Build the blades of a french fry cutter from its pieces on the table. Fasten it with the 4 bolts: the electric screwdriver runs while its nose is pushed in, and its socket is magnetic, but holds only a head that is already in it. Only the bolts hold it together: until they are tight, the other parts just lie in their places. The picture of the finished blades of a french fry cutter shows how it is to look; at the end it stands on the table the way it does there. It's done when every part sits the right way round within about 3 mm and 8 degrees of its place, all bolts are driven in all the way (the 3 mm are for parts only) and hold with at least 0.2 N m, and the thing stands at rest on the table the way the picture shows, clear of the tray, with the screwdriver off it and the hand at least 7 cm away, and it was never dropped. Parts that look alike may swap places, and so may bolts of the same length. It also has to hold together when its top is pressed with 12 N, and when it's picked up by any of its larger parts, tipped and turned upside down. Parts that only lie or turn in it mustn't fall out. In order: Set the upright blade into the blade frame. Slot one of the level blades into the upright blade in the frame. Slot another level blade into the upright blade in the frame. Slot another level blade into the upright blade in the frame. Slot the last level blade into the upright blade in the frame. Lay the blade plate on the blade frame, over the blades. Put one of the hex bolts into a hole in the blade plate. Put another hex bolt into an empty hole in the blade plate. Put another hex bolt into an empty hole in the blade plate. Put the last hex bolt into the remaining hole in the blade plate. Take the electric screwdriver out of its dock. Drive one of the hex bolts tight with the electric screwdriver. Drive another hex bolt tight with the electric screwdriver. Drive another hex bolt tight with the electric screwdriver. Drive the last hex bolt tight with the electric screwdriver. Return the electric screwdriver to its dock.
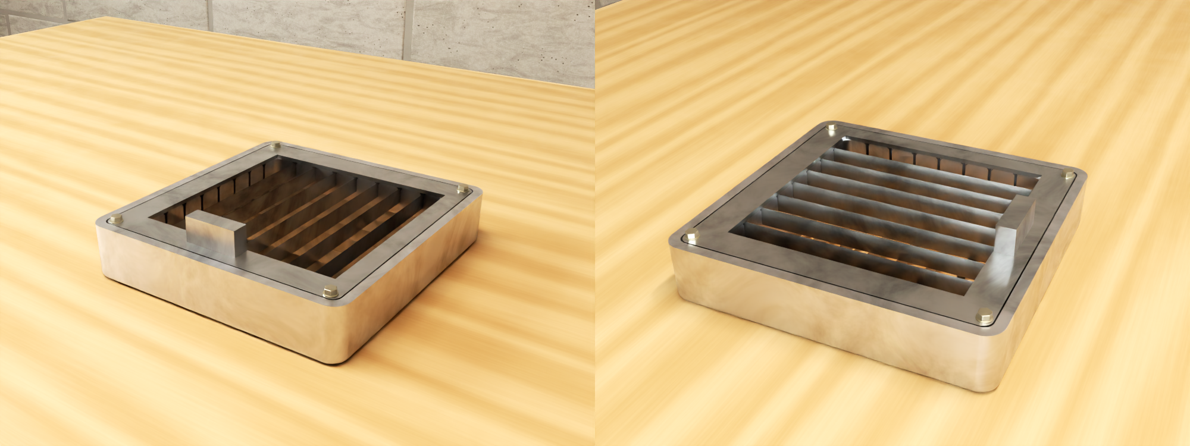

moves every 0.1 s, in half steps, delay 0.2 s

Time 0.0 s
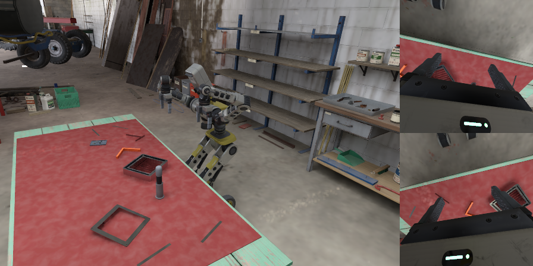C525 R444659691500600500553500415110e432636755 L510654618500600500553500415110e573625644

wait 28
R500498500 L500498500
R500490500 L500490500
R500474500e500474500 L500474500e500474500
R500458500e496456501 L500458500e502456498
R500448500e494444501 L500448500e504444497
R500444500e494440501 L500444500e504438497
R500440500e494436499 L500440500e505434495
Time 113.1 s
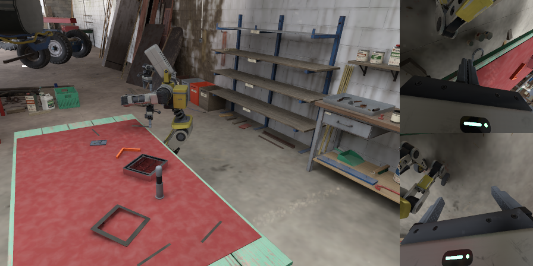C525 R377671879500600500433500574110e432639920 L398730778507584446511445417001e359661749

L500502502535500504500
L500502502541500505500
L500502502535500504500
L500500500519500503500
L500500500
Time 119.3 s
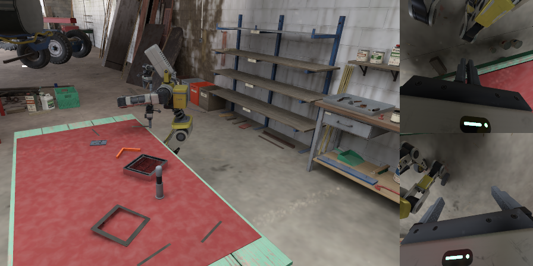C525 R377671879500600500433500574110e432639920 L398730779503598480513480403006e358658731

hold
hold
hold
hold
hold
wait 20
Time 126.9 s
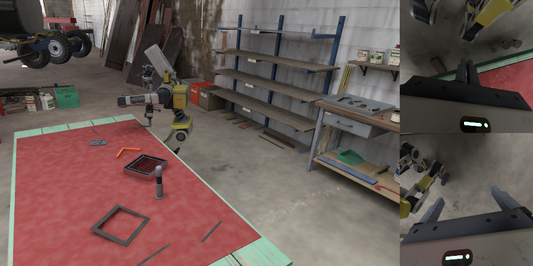C525 R377671879500600500433500574110e432639920 L398728779503598480513480403005e358657731

L486500499
L481500497
L475500496504500501500
L469500496508500501500
L464502494516500501500
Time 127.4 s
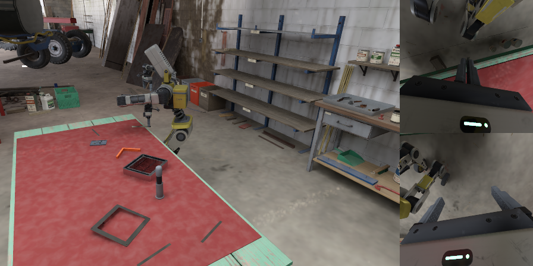C525 R377671879500600500433500574110e432639920 L395727779503598480513480403005e358655729

L463502497523500504500
L463502497523500504500e515488438
L461502497517500503500
L462502495509500503500
L468502494
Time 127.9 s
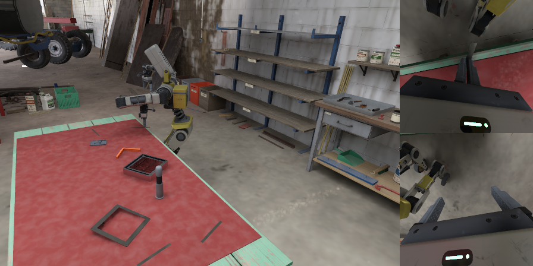C525 R377671879500600500433500574110e432638920 L385727778501600496513496401005e360653715

L479500498
hold
hold
L500498500500500500495
L500500500
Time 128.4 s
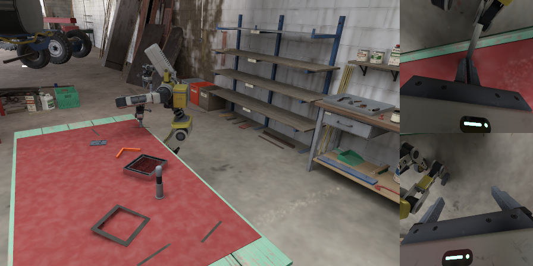C525 R377671879500600500433500574110e432638920 L378728777500600500513500401005e362652710

hold
hold
hold
L502486500
L502468498
L495448497
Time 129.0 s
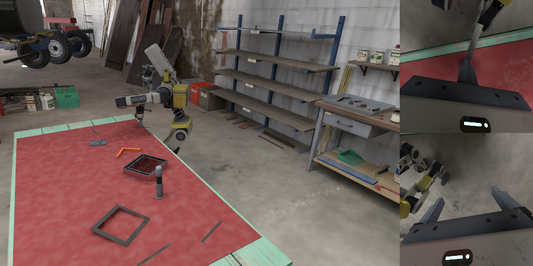C525 R377671879500600500433500574110e432638920 L378728777500600500513500401000e361652710

L489438494
L470446481
L449462465
L435476457
L433484457
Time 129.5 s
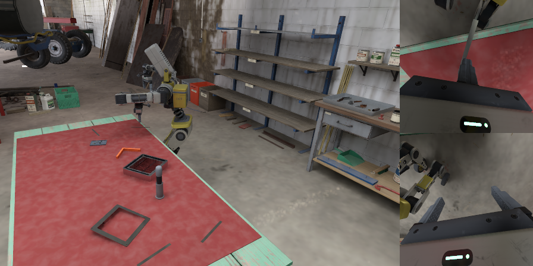C525 R377671879500600500433500574110e432638920 L375715775499600500513500401000e363644706

L445492465
L463496474500500500500
L481498487
L493500497
L498500500
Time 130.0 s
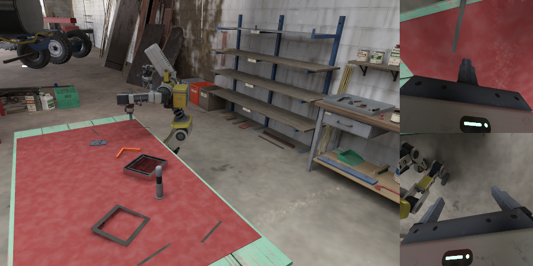C525 R377671879500600500433500574110e432638920 L360711765500600500513500401000e369641695

hold
hold
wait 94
L502500500500496500540
L505502503498486500540
L509502504494474499540
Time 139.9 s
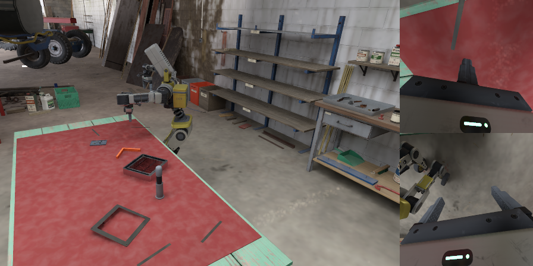C525 R377671879500600500433500574110e432638920 L360710765500600500514500401000e369641694

L514502508492460499512
L518504509490448502500e485492527
L520504511489442504500
L520502511489440504500
L521502513489440504500
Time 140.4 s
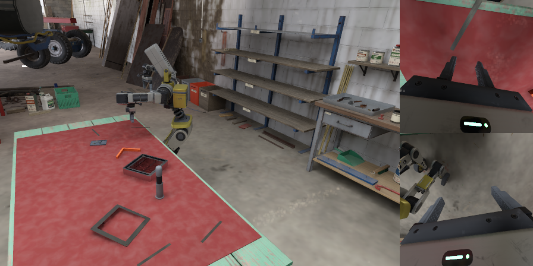C525 R377671879500600500433500574110e432638920 L363711766500600493547494412046e367641699

L523504512489440506500
L521504513489440508500
L520502511488440510500
L520502511488440510500
L522502510488440512500e489496539
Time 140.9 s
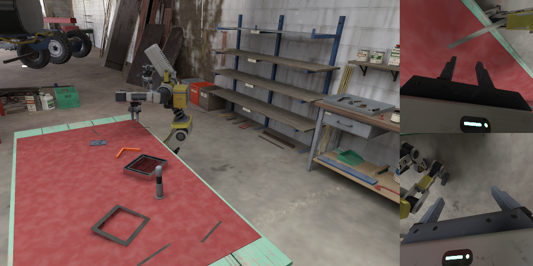C525 R377671879500600500433500574110e432638920 L369712769501598483587491452046e362641708

L520502511488442512500
L520502511488442514500
L520502511489442516500
L522504508489442516500
L522504510489442516500
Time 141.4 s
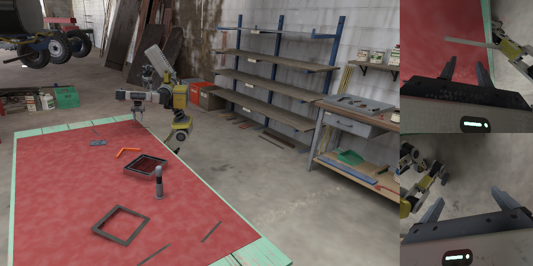C525 R377671879500600500433500574110e432639920 L374713772501596472600500506046e359641719

L522504510487442519500
L520502511487444521500
L521502513488444523500
L520502511488444523500
L518504511486446523500
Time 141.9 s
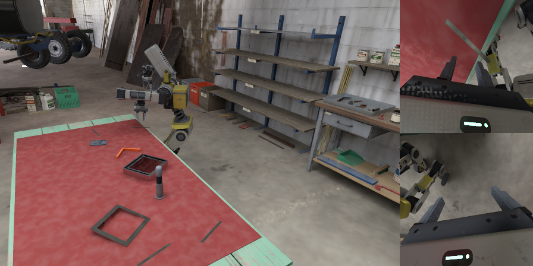C525 R377671879500600500433500574110e432639920 L380713775502593463581520555046e357641729

L520502511486446525500
L520502511487446527500
L520502511487446527500
L520504511489448528500
L522506510489452528500
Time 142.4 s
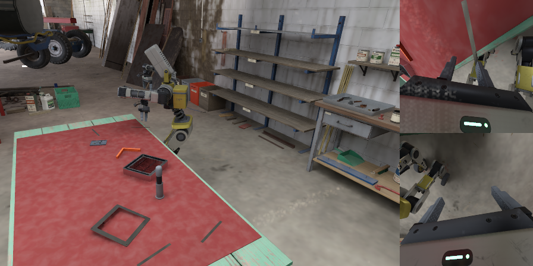C525 R377671879500600500433500574110e432639920 L386714778503588452536544582046e357641741

L526512509490458524500
L530528507493472516500
L531538504497488507500
L527536503498496502500
L521526502
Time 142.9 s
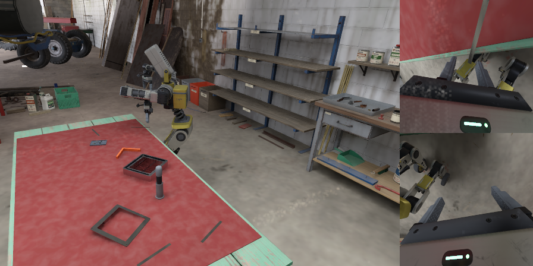C525 R377671879500600500433500574110e432639920 L393719780503584446495554584046e359643751

L511514502
hold
hold
hold
hold
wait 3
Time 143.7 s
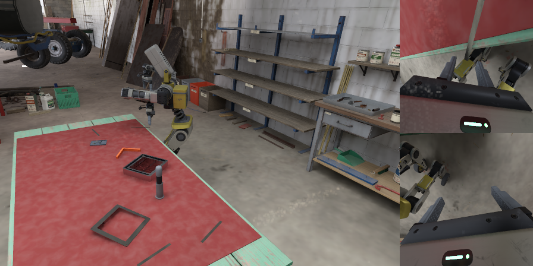C525 R377671879500600500433500574110e432639920 L396723781504584445494555584046e360647755

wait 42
L500500500500500500476
L499506496
L499512492
L500516490
L500516490
L500516490
L501514492
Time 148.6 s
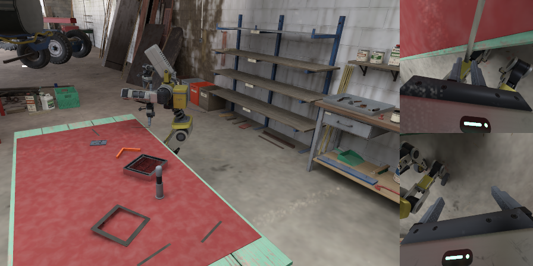C525 R377671879500600500433500574110e432639920 L396726779504584445494555584022e359648754

L501512494
L499510492
L499508494
hold
hold
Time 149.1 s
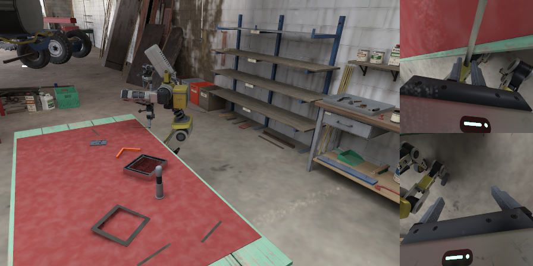C525 R377671879500600500433500574110e432639920 L396729777504584445494555584022e359650753

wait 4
L500500500500500500490
hold
hold
hold
L500500500500500500495
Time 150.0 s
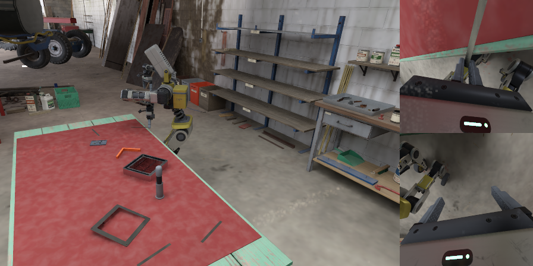C525 R377671879500600500433500574110e432639920 L396730777504584445494555584012e359650753

hold
L500500500500500500495
hold
L500502502502500500500
hold
